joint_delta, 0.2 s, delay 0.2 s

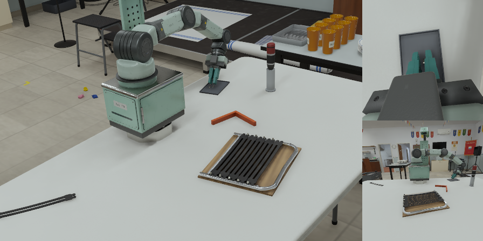R joints -105 85 -19 44 11 91 164, -44 472 35, 21 -61 -77, -95 -32 0, 13. Camera 1361 -1194 1006, -62 63 -47, 74 67 -8

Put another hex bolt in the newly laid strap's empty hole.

R501502500498500499500500
